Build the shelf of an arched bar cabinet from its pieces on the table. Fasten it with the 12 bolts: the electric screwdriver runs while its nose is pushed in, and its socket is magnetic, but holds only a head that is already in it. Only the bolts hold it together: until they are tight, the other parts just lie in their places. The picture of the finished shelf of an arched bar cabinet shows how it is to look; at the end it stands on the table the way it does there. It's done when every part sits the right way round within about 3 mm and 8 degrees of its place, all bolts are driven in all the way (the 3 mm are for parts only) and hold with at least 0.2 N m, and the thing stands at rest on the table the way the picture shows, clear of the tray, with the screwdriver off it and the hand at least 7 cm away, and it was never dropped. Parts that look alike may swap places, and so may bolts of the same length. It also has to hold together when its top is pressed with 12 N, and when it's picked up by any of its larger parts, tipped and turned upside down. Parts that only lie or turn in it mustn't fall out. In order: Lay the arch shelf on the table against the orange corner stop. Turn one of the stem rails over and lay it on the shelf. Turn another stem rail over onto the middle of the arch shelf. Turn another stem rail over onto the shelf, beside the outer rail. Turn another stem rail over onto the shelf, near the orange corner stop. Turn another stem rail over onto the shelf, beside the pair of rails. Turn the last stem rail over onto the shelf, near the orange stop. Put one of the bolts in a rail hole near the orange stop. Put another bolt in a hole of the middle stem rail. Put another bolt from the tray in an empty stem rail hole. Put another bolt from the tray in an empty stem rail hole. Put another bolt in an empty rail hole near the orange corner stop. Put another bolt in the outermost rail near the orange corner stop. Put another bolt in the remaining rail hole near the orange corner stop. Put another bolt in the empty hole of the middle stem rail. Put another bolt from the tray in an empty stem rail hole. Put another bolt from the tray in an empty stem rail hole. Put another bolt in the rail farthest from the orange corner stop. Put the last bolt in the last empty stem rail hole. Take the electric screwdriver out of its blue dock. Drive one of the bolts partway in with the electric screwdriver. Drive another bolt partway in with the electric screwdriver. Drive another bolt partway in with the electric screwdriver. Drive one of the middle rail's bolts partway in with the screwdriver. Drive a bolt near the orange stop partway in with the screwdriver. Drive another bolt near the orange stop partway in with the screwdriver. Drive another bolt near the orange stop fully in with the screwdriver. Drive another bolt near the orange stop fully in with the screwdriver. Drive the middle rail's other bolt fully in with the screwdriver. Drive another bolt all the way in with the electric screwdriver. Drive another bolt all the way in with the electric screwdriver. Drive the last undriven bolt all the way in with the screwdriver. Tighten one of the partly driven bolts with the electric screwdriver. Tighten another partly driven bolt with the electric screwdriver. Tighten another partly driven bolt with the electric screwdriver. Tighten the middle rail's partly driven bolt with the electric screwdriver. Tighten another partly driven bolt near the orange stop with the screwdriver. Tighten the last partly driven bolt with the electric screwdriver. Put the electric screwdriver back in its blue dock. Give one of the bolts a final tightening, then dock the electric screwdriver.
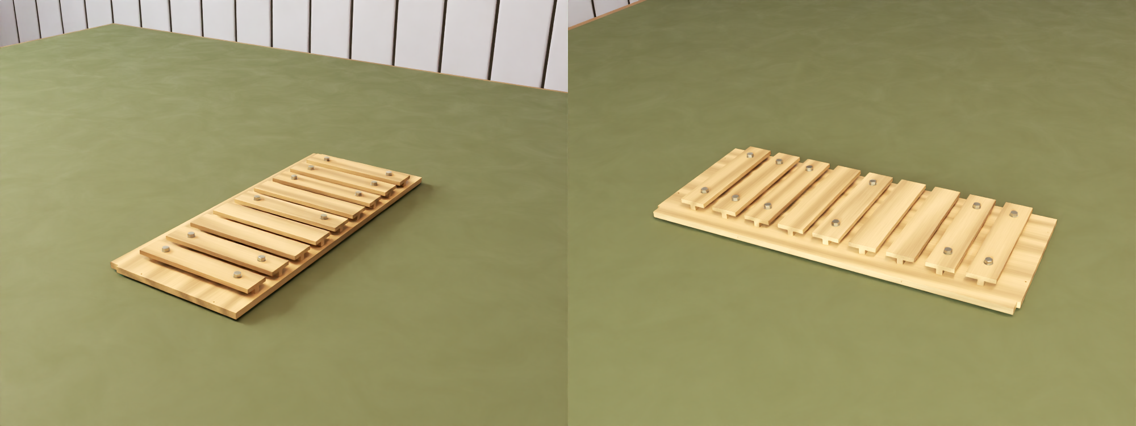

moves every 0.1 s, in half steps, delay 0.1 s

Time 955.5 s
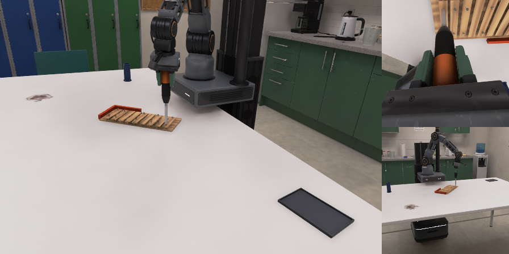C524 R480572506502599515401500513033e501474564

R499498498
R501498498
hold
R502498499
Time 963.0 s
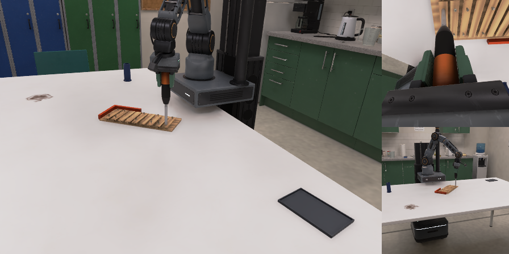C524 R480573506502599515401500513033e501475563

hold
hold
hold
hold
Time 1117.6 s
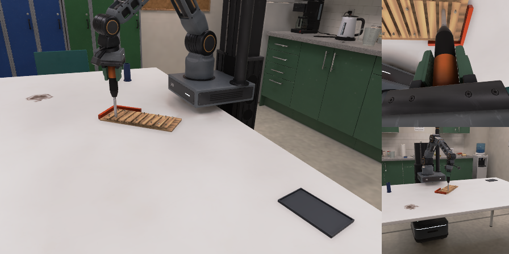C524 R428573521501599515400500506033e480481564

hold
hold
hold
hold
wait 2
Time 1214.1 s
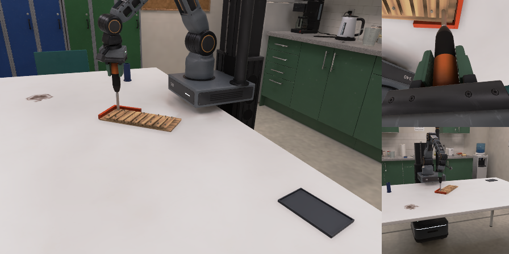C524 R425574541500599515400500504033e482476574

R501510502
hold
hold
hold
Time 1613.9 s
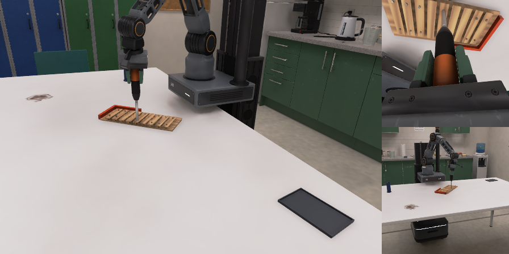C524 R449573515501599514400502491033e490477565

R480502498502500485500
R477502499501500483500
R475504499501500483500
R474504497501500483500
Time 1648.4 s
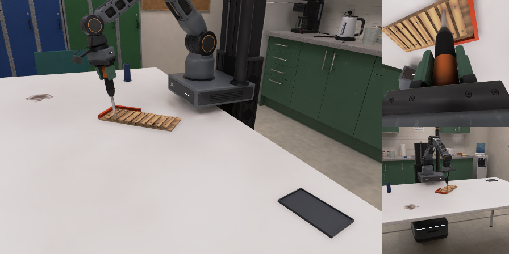C524 R421574525523597504414519548033e470486566

R476506516494500487500
R477506513495500489500
R479506513495500489500
R479506513495500489500
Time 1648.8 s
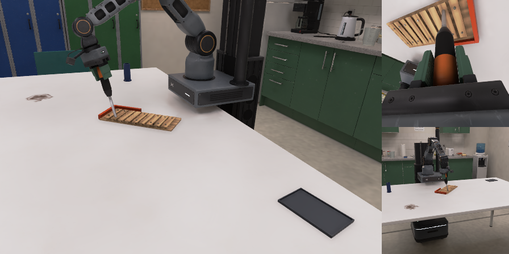C524 R417575528535594497417532546033e463491567

R481506512495498491500
R485506511496498493500
R488506508496500493500
R489504505496500493500
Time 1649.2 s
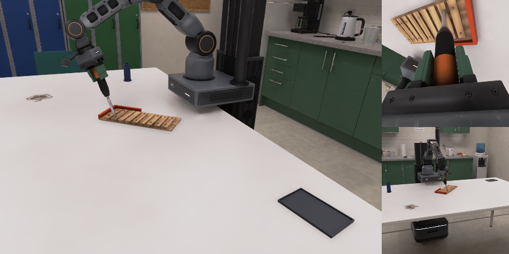C524 R413576530542590493420541544033e459495568

R493500504498500494500
R496496501
R498490501
R500486500
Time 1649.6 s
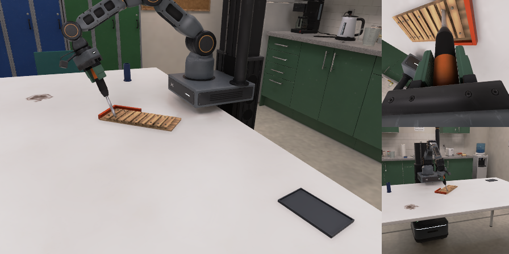C524 R411576531545589492422544544033e457496568

R500482500
R500482500
R501478498501498504500
R504474493503496510500
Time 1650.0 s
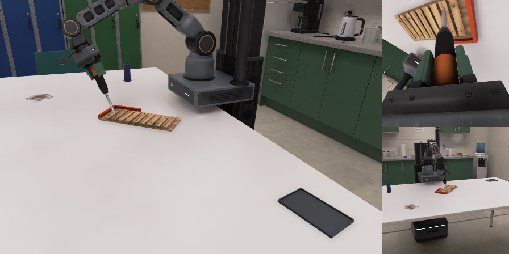C524 R411573531545589492421544543033e459494569

R510474486507490517500
R515478481510486524500
R520482477511484530500
R524484476514484533500
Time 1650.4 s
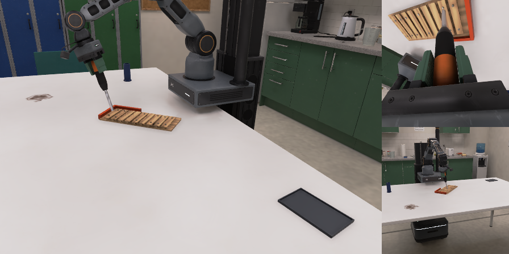C524 R414568527531595500412529539033e467488567

R525490478514484531500
R521494481511484528500
R515494487508488520500
R510494491506494513500
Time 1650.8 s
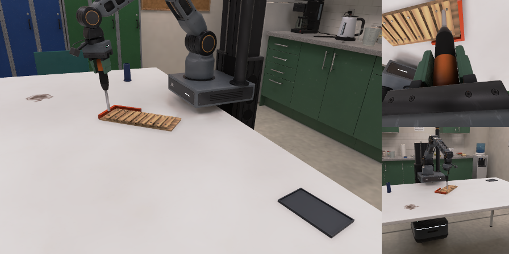C524 R419567523508599512405504530033e475483565

hold
R502498499501498502500
hold
R500498500
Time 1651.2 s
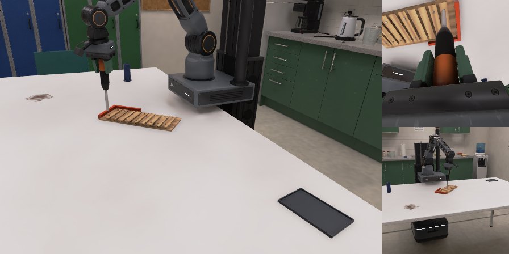C524 R420567522504599514404500528033e477482565

hold
hold
hold
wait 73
R501500502500502500500
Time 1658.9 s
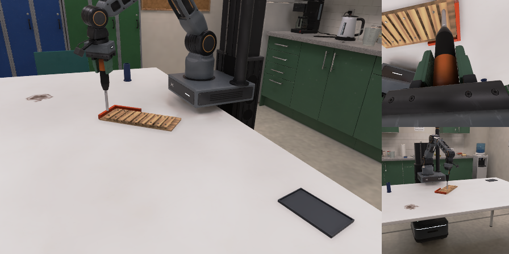C524 R419567522504599514404500528033e476482565

R501504504500506500500
R501508504500508500500
R501508504500510500500
R501508504500510500500
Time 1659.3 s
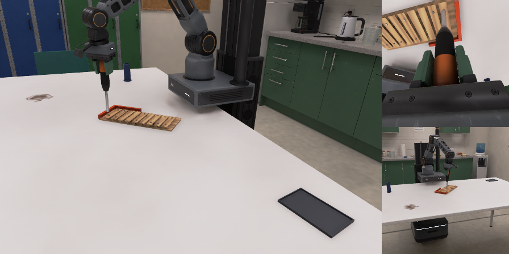C524 R420568523505599514406500533033e476483565

R502508506500510500500
R502508506500510500500
R501508504500506500500
R500510500
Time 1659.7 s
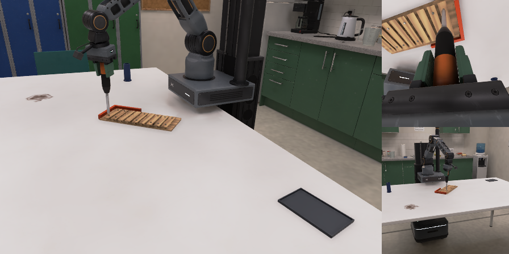C524 R420571524505599513408500539033e475483565

R500508500
R500504500
R501502502
R500502500
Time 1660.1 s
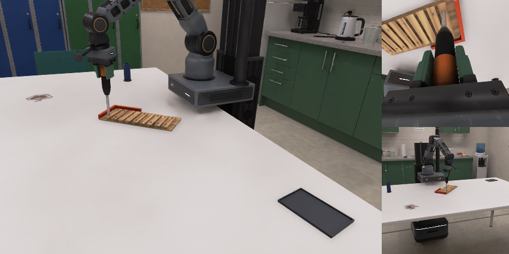C524 R420572524505599513408500539033e475483565

R500502500
hold
R501500502
R500502500
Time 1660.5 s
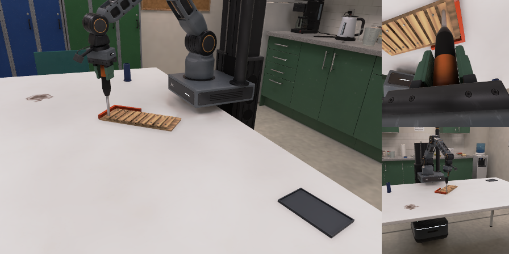C524 R420573524506599513408500539033e475484564

R500502500
R500504500
R500498500
hold
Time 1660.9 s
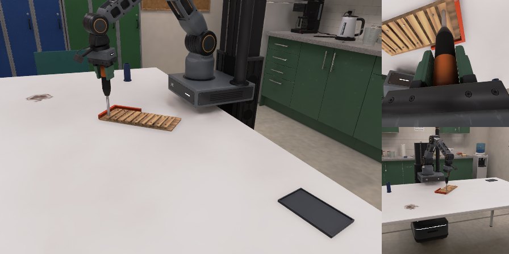C524 R420573524506599513408500539033e475484564

hold
hold
hold
hold
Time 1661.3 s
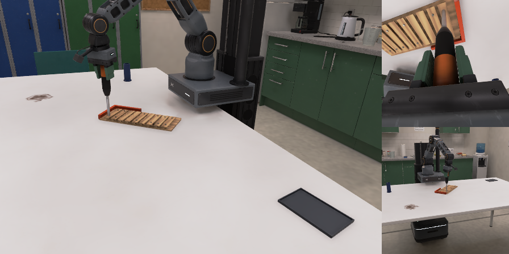C524 R420573524506599513408500539033e475484564

hold
hold
hold
hold
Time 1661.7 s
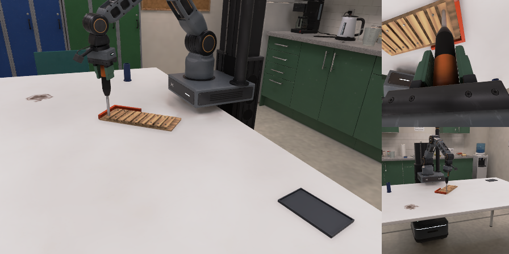C524 R420573524506599513408500539033e475484564

hold
hold
hold
hold
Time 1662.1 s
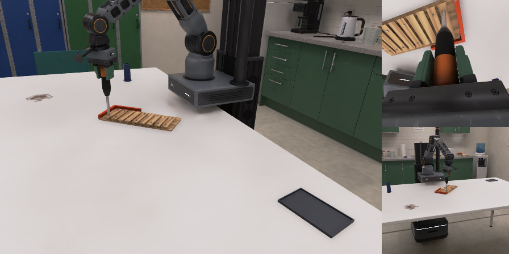C524 R420573524506599513408500539033e475484564

hold
hold
hold
hold
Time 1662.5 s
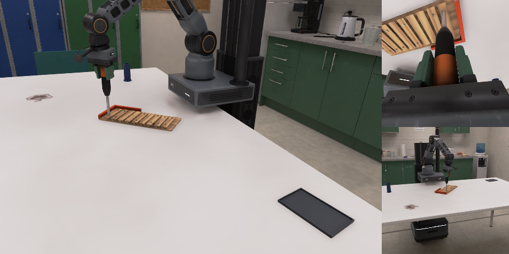C524 R420573524506599513408500539033e475484564

hold
hold
hold
hold
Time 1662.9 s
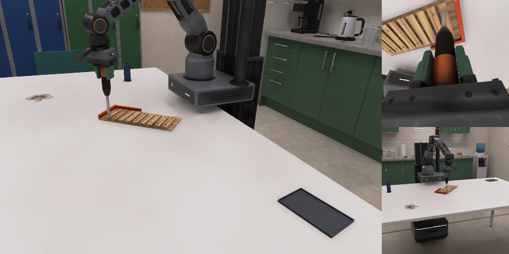C524 R420573524506599513408500539033e475484564

hold
hold
hold
hold
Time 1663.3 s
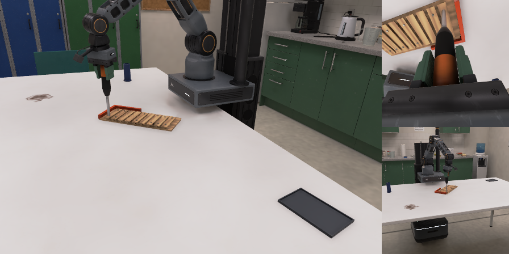C524 R420573524506599513408500539033e475484564

hold
hold
hold
hold
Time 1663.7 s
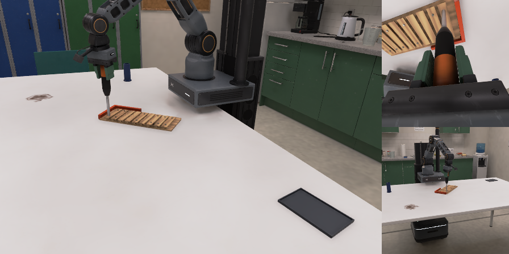C524 R420573524506599513408500539033e475484564

hold
hold
hold
hold
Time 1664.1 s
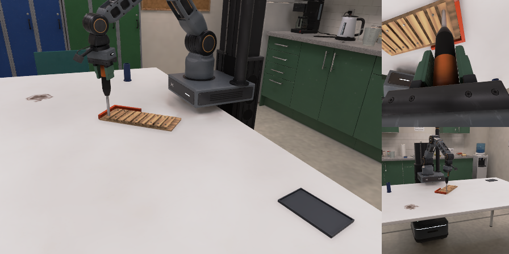C524 R420573524506599513408500539033e475484564

hold
R500502500
R500504500
R501506502
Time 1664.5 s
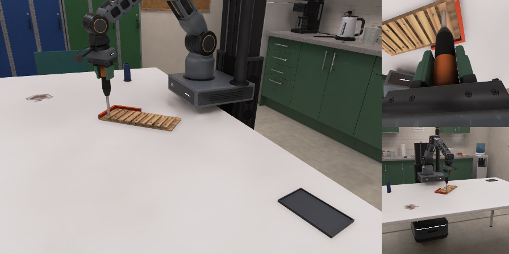C524 R420573524506599513408500539033e475484564

hold
R500506500
hold
R500508500
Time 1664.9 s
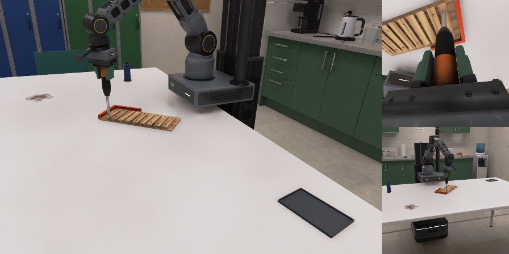C524 R420573524506599514408500539033e475484564

hold
hold
R501508502
hold
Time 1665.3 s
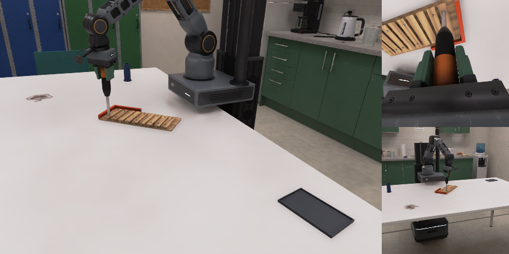C524 R420574524505599513408500539033e475484564

R501508502
R500508500
hold
R500508500
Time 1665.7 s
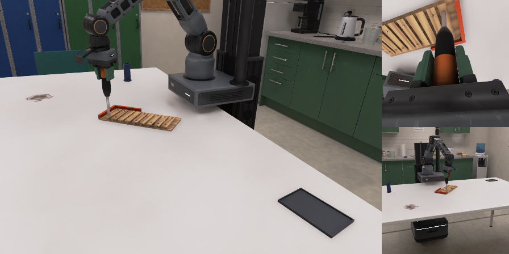C524 R420574524506599513408500539033e474484564

hold
R501510502
hold
hold
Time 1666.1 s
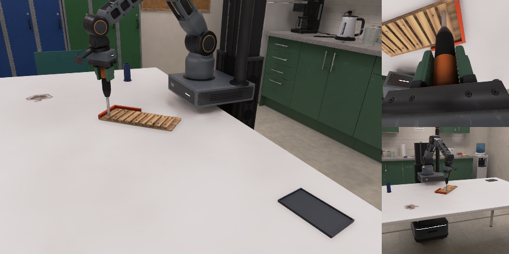C524 R420574524505599513408500539033e474484564

hold
R500510500
hold
hold
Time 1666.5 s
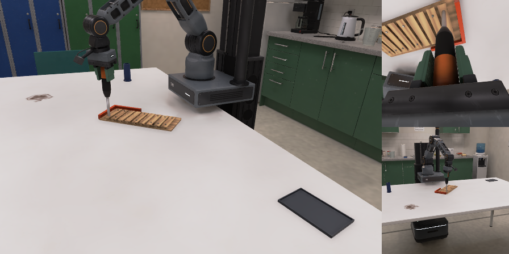C524 R420574524505599513408500539033e474484564

hold
hold
hold
hold
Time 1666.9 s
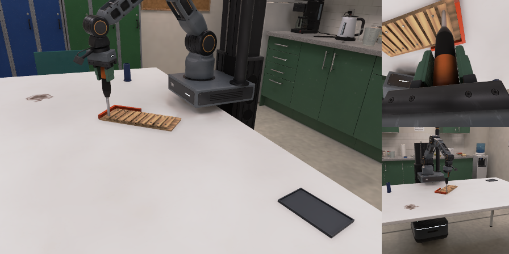C524 R420574524505599513408500539033e474484564

hold
hold
hold
hold
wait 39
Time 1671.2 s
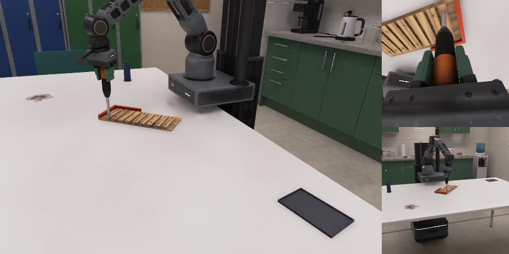C524 R420574524505599513408500539033e474484564

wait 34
R501506502
R501498502
R499494502499500498500
R493498504498500494500
